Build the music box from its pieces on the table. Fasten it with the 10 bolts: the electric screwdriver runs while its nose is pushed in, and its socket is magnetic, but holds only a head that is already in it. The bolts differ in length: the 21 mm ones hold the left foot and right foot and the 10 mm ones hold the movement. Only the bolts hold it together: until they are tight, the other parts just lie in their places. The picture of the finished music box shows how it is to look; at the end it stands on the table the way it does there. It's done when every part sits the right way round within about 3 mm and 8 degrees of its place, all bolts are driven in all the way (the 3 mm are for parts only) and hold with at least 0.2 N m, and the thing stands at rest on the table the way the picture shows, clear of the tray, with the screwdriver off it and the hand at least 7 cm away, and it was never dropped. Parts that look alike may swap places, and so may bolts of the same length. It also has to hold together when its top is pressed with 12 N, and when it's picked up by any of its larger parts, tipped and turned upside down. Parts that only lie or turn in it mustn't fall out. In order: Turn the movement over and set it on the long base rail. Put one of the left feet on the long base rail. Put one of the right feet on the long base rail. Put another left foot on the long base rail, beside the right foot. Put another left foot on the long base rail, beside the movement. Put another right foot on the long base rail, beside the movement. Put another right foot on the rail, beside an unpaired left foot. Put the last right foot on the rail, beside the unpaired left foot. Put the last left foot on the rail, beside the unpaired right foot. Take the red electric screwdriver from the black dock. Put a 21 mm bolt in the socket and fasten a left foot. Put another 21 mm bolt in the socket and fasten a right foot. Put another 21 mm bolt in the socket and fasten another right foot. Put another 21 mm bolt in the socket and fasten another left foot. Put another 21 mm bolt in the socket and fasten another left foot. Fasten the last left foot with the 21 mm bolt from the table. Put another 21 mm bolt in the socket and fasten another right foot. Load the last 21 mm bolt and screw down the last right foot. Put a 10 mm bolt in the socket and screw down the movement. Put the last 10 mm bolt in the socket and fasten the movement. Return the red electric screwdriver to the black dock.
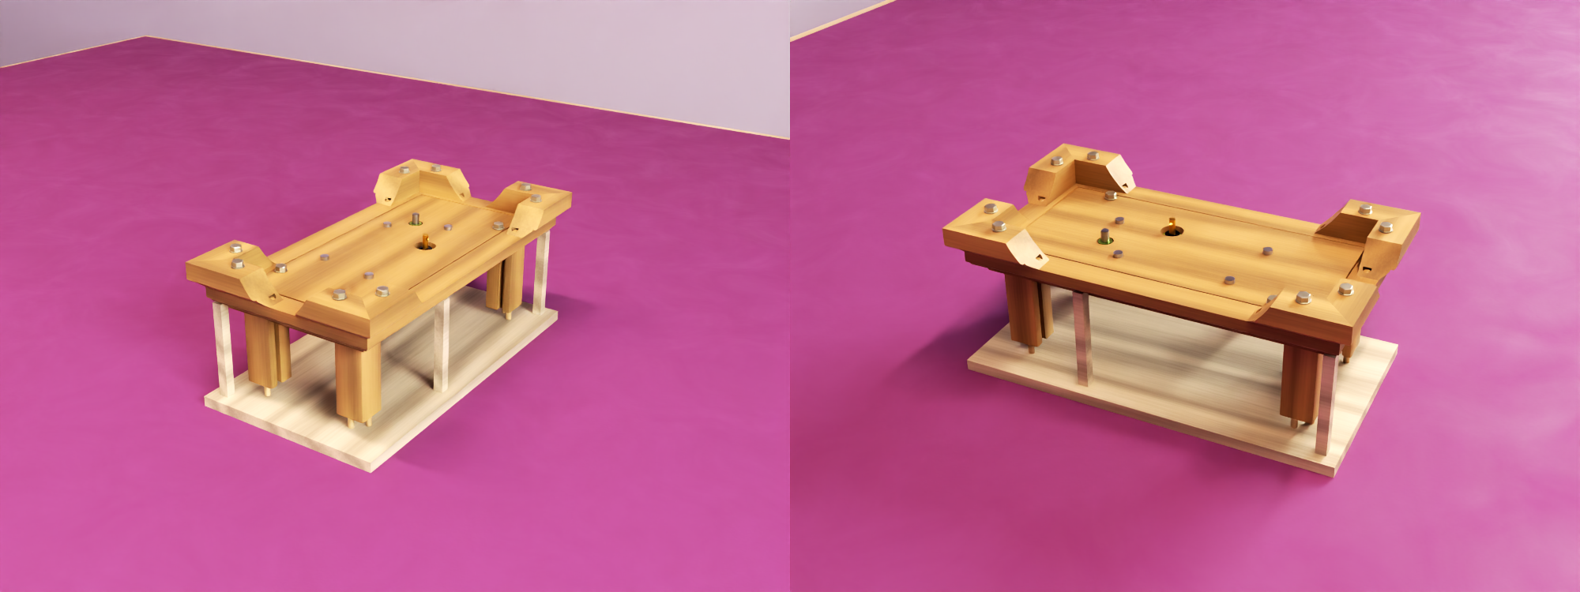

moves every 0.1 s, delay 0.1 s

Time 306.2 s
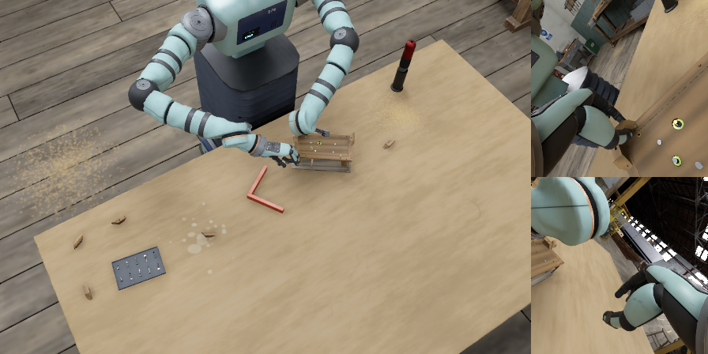C559 R522818452537593492592463491015t512520604i512559605m505537563e418779486 L536854508500600501493501400003t513471604i513449604m506462553e566785544

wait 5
Lt501496499i501504499
Lt500499500i500501500
Lt500501500i500499500
Lt500502500i500498500
Lt500502500i500498500
Lt500503500i500497500
Lt500503500
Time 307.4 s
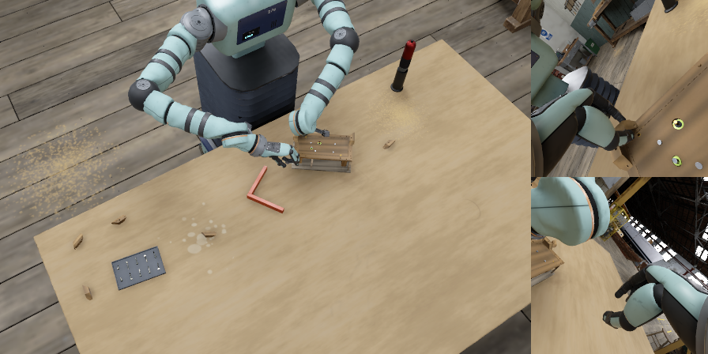C559 R522818452537593492592463491015t512520604i512559605m505537563e418779486 L536854508500600501493501400007t513474604i513447605m506462553e566784544

Lt500504500i500497500m500501504
Lt500504500i500497500m500500505
Li500497501m499500505
L500496502t500502501m499500505
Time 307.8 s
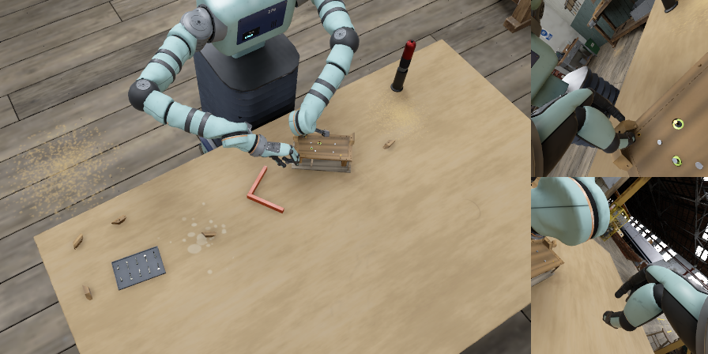C559 R522818452537593492592463491015t512520604i512559605m505537563e418779486 L536854508500600501493501400012t513478604i513443605m506463557e566785544

L501491501m500501504
L501487501m500501503
L500486502m500500502
L500489502
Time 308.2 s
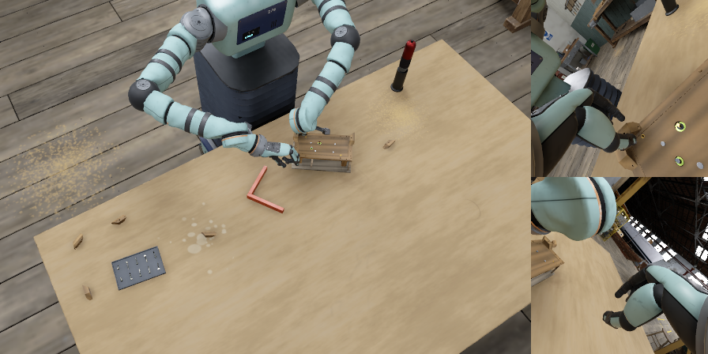C559 R522818452537593492592463491015t512520604i512559605m505537563e418779486 L536850508500600501493501400014t513480605i513442606m505464561e566782544

hold
hold
L501498502
hold
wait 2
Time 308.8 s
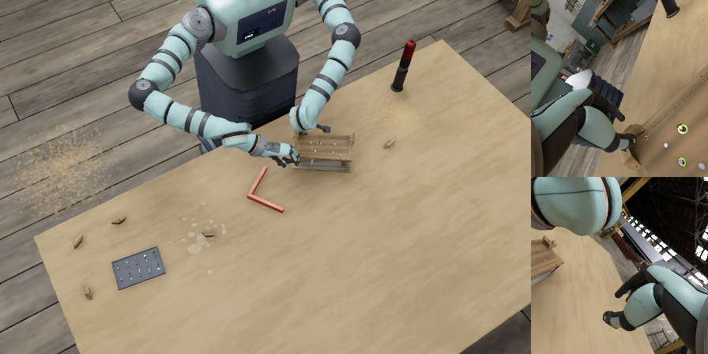C559 R522818452537593492592463491015t512520604i512559605m505537563e418779486 L537848508500600501493501400015t513480605i513442606m505463562e566781544

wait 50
L504498502500502500500t500501500i499500500
L513498502500506500500
L521498502499511500500i500499500
L527498502499516500500
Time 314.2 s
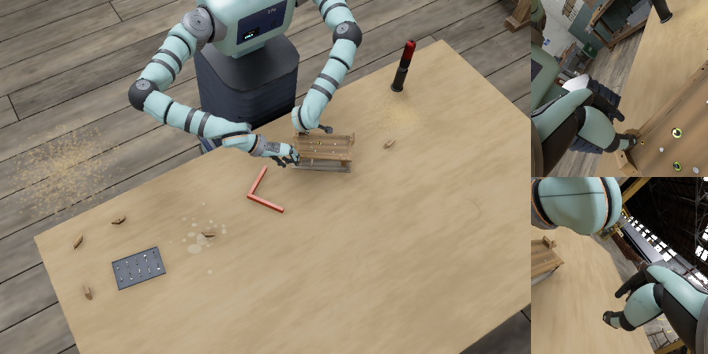C559 R522818452537593492592463491015t512520604i512559605m505537563e418779486 L540848508500600501487501401015t513480605i512441606m505463562e567780544

L530498502500518500500
L530497502500519499500
L529497502500519499500
L527497502500519500500
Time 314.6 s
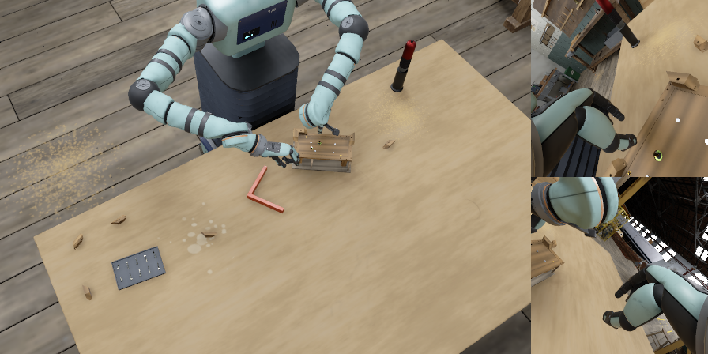C559 R522818452537593492592463491015t512520604i512559605m505537563e418779486 L553848508500600501460501408016t512480605i513441606m505463562e571775546

L526497501500519500500t500501500
L526496501500518500500
L526496501499518500500
L525497500499519499500
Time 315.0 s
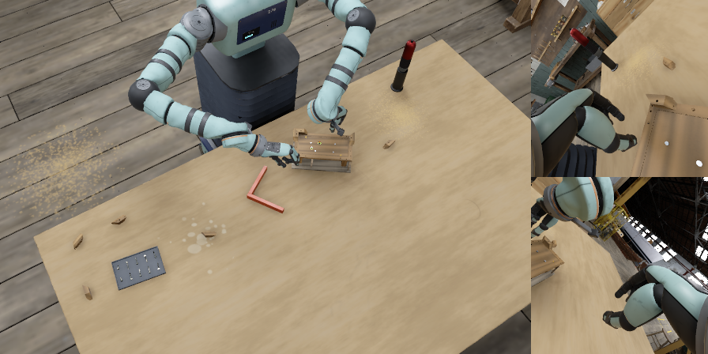C559 R522818452537593492592463491015t512520604i512559605m505537563e418779486 L565847508500600500435500424016t512481605i513441606m505463562e576770549

L525496501500519499500
L525496502500518500500
L524497502500518500500i499499500
L523498502500519500500
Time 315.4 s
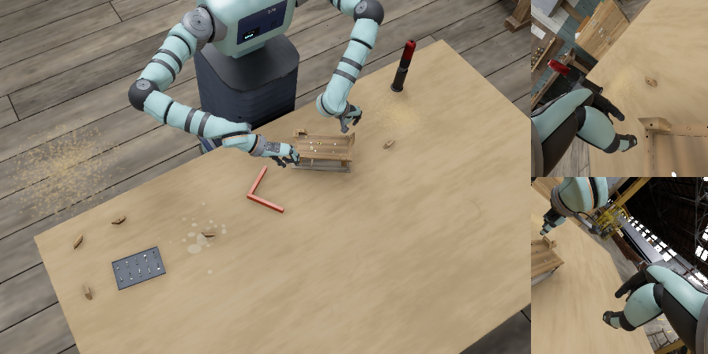C559 R522818452537593492592463491015t512520604i512559605m505537563e418779486 L577846508500600500416500445017t512481605i513441606m505463562e582765553

L523498501499519500500i500499500
L523497501499518500500
L522498502500518500500t500501500
L522499502500518500500
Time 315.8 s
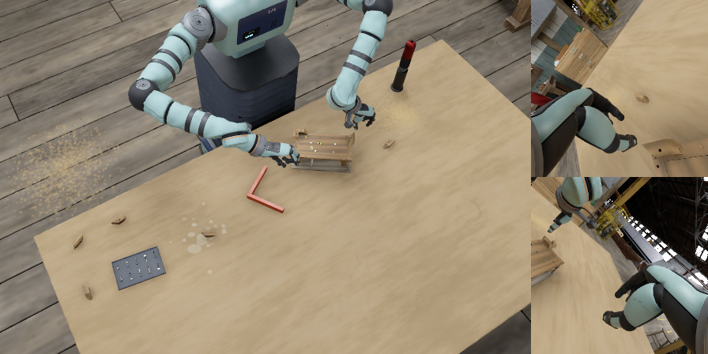C559 R522818452537593492592463491015t512520604i512559605m505537563e418779486 L587845508500600500404500471017t512481605i513440606m505463562e589761558

L522500501500519500500
L521501501499519500500
L520501502499518500500i500499500e518503515
Re502502499 L520501502500518500500
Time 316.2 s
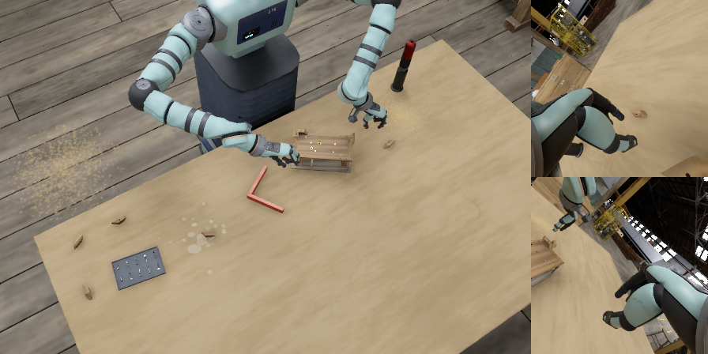C559 R522818452537593491592463491015t512520604i512559605m505537563e418779486 L597846508500600499400500500018t512482605i513440606m505463562e595760564

L520502501500519500500
L518501501499519500500
L516507502499518500500
L517506501499518500500
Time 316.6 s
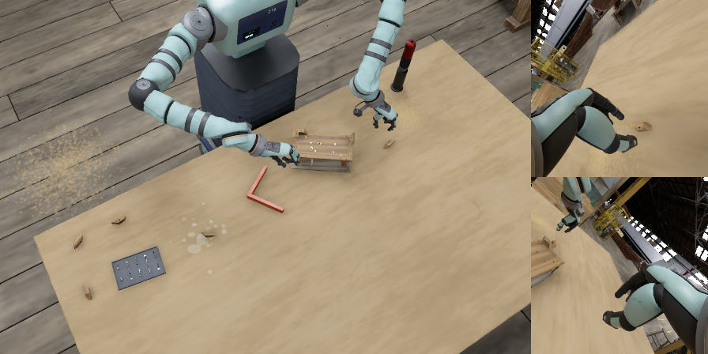C559 R522818452537593491592463491015t512520604i512559605m505537563e418779486 L605848508500600499404500529018t512482605i513439606m505463562e602760571

L516507500500518500500
L514508500500519500500
L511510501499519500500
L508513502499518501500
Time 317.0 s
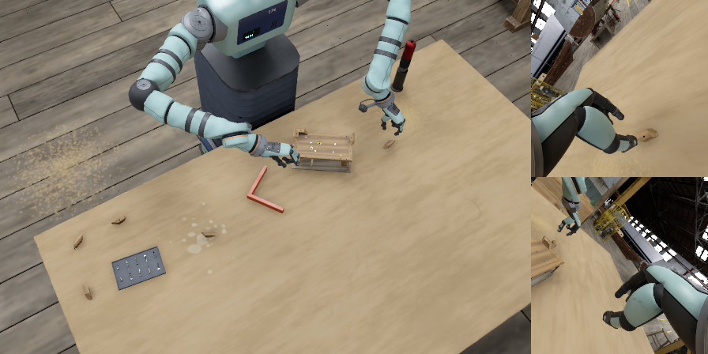C559 R522819452536593492592463491015t512520604i512559605m505537563e418780486 L612852507500600500416500555018t512482605i513439606m505463562e608762577

L505516503499515501500
L503517503499510500500
L501513502499505500500
L500505501
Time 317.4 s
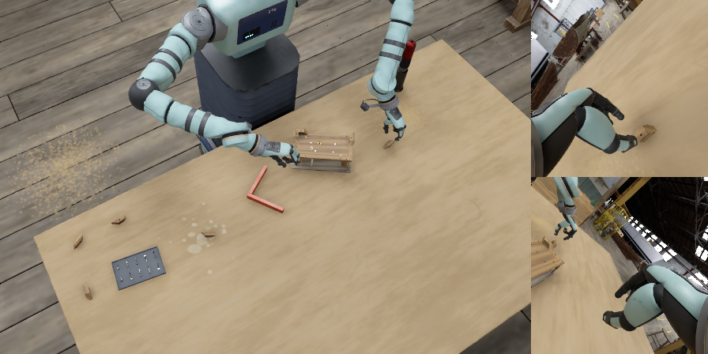C559 R522818452536593491592463491015t512520604i512559605m505537563e418780486 L614859508499600499429500570018t512482605i513439606m505463562e611768581

L500500501500500500500
hold
hold
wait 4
L499502501
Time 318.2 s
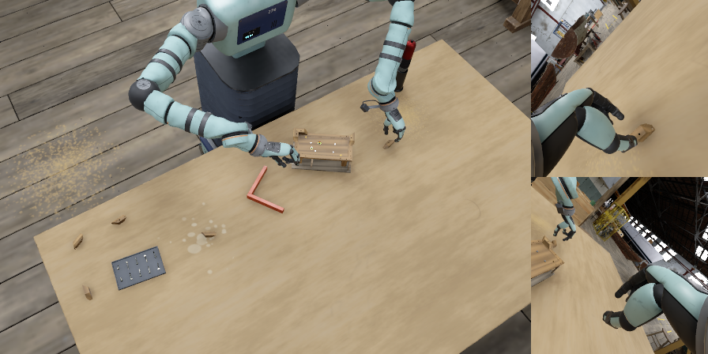C559 R522818452536593492592463491015t512520604i512559605m505537563e418780486 L614860508499600499429500570018t512482605i513439606m505463562e612769581

L498510500
L498515500
L499514500
L499513500
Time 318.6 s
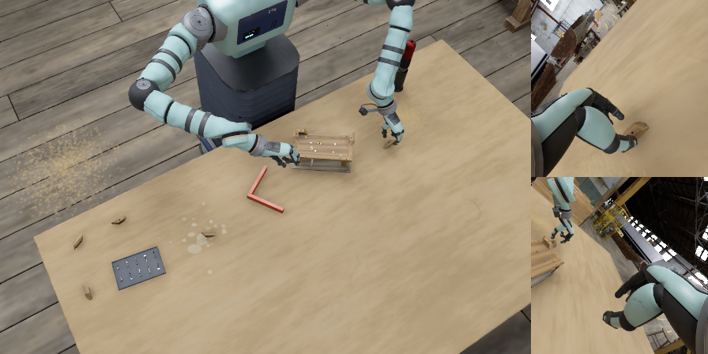C559 R522818452536593491592463491015t512520604i512559605m505537563e418780486 L614866507499600499429500570018t512482605i513439606m505463562e611772579

L499513500
L500509501
L500503501
hold
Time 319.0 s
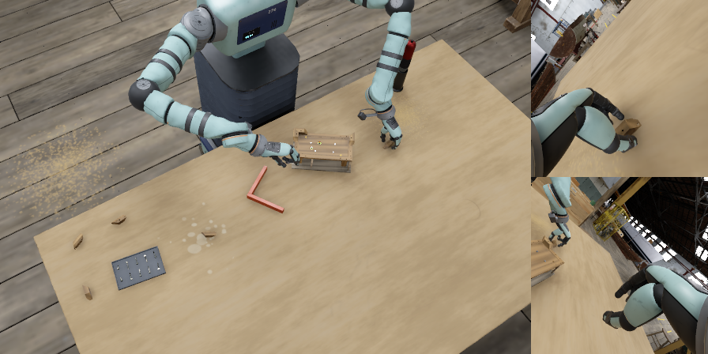C559 R522818452536593491592463491015t512520604i512559605m505537563e418780486 L614871507499600499429500570018t512482605i513439606m505463562e611776578

hold
Lt501496500i500504500
Lt500490500i500510500
Lt500496499i500506499
Lt500493498i500507498m500500499
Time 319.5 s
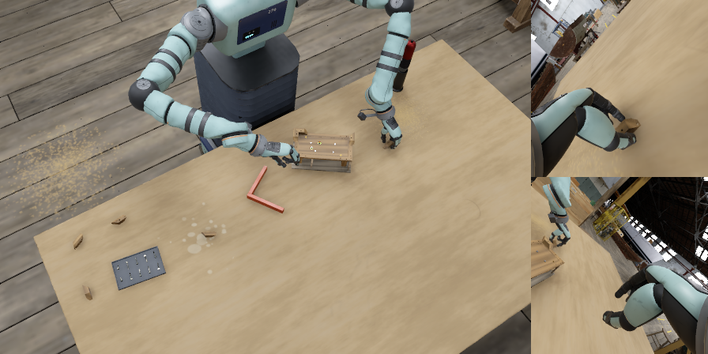C559 R522818452536593491592463491015t512520604i512559605m505537563e418780486 L614871507499600499429500570010t513476605i513445606m505463562e611776577

Lt501489497i501510497m500500497
Lt501488497i501511497
Lm500500497
Lm500500497
